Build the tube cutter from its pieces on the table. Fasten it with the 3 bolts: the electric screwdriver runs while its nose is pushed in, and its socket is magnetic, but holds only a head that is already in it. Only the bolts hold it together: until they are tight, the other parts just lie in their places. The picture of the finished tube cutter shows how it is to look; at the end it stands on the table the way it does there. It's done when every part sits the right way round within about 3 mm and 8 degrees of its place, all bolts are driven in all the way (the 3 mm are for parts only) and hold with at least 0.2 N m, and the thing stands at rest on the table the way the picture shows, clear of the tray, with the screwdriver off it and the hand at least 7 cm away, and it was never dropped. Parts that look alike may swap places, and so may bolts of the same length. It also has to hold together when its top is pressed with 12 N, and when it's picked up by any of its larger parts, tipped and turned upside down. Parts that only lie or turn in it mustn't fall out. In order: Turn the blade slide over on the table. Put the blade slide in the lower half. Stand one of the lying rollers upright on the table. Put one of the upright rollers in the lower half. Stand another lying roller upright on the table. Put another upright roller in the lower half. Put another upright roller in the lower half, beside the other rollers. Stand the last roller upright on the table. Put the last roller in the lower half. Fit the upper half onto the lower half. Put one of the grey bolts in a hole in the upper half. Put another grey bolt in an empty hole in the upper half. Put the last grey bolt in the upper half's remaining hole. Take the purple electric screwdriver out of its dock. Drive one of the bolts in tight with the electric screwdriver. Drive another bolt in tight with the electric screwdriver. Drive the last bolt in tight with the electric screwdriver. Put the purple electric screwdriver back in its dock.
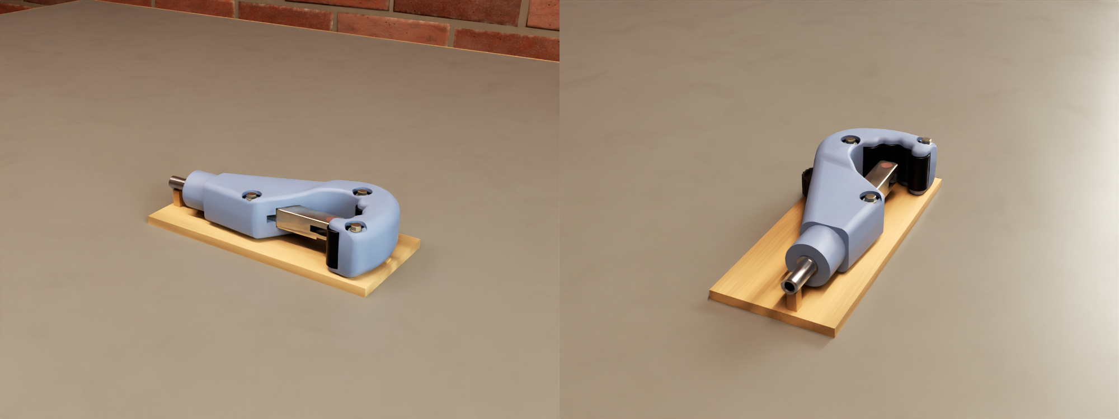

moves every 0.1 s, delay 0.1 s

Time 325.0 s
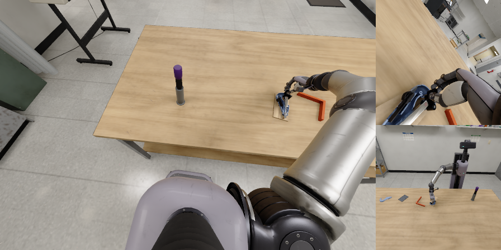C564 R628628360501600503502497600005t512530604i520548605m505548605r492536547e587556282 E508564

R501499498
R502499499
R501499501
R499499502
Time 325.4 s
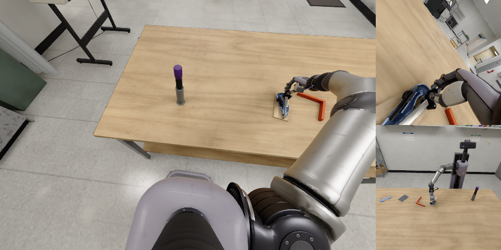C564 R629628359501600503502497600005t512530604i520548605m505548605r492536547e587556282 E508564

hold
R497499500
R497499499
R497499498
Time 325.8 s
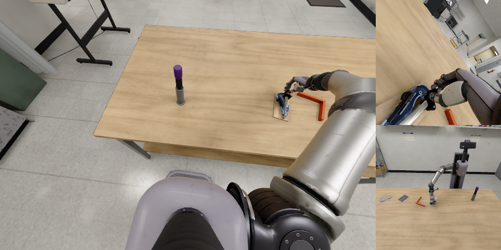C564 R628629360501600503502497600005t512530604i520548605m505548605r492536547e587556282 E508564

hold
R500499498
hold
R501500499
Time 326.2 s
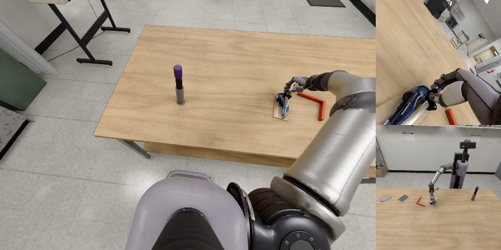C564 R628629359501600503502497600005t512530604i520548605m505548605r492536547e587556282 E508564

R500501500
R499502500
hold
R499502499
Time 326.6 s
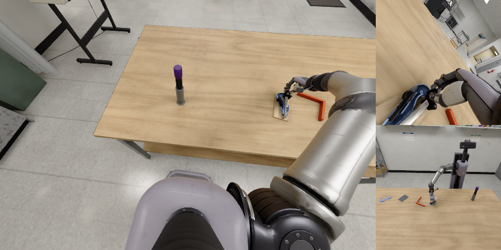C564 R628630360501600503502497600005t512531604i520548605m505548605r492536547e587557282 E508564

R499502499
R499503499
R499503499
hold
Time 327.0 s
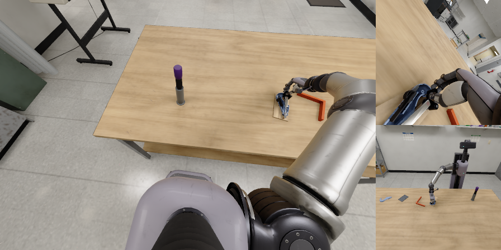C564 R628631360501600503502497600005t512531604i520548605m505548605r492536547e588558282 E508564

hold
hold
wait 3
Rt501507498i499496498m500497499
Rt500502500i500499500m500499500
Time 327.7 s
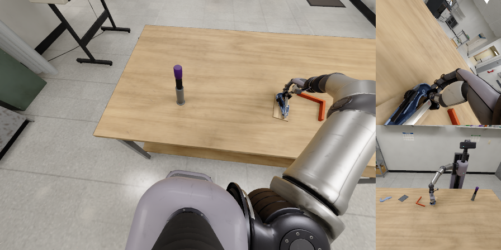C564 R628631360501600503502497600005t512530604i520548605m505548605r492536547e588558282 E508564

R499498499t500499500i500501500m500501500
Rt500498500i500502500m500502500
Rt500497500i500503500m500504500
Rt500497500i500503500m500504500
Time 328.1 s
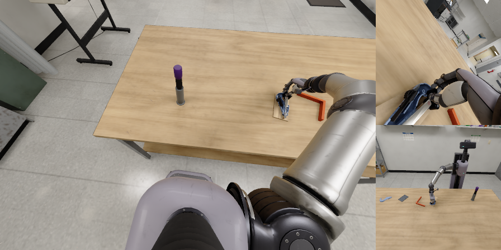C564 R628631359501600503502497600010t512528605i520550605m505550605r492536547e588558282 E508564

Rt500497500i500503500
Rr500499503
Rr500498505
Rm500501500r500498506
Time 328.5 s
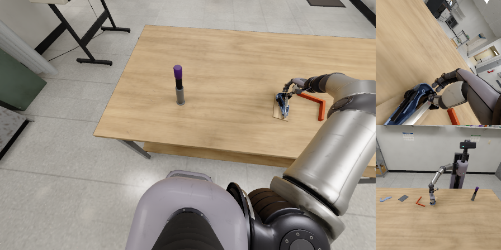C564 R628631359501600503502497600015t512525605i520553605m505553605r492535548e588557282 E508564

Rt501499500r500499505
Rr500500504
hold
hold
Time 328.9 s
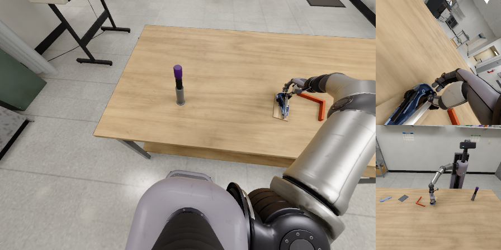C564 R628631359501600503502497600017t513525605i520553605m505554605r492534555e588557282 E508564

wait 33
R499498500
R499496500
R500491499
R500484499
R500477499
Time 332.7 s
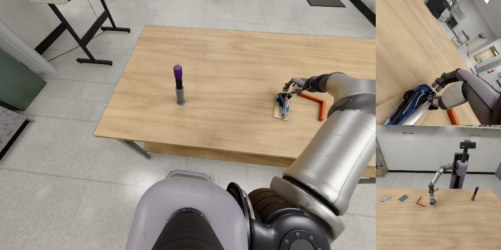C565 R629629359501600503502497600017t513524605i520553605m505554605r492534555e587556282 E508564

R499469500
R498464500
R498461500
R498465500
